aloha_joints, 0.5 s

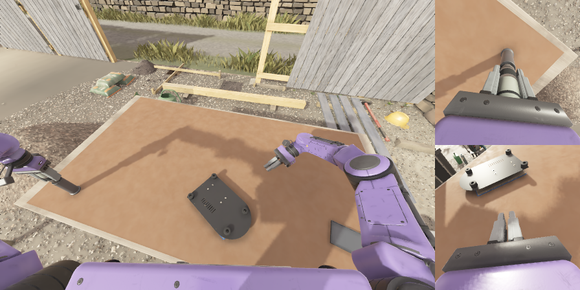R joints 83 34 45 46 29 -105 80, 520 -242 82, -36 76 -53, 90 43 0, 10. L joints 117 72 26 47 -33 -82 -7, 412 729 143, -1 0 -100, -10 99 1, 34. Torso joints 776. Base. Camera 126 2 728, 64 1 -77, 2 -100 0
[2.040, 1.258, 0.450, 0.812, -0.574, -1.434, -0.121, 0.36, 1.457, 0.589, 0.779, 0.803, 0.506, -1.824, 1.392, 0.11, 0.776, 0.000, 0.000, 0.000]

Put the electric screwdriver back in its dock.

[2.036, 1.251, 0.456, 0.796, -0.552, -1.454, -0.124, 0.64, 1.456, 0.588, 0.779, 0.802, 0.506, -1.825, 1.393, 0.11, 0.776, 0.000, 0.000, 0.000]
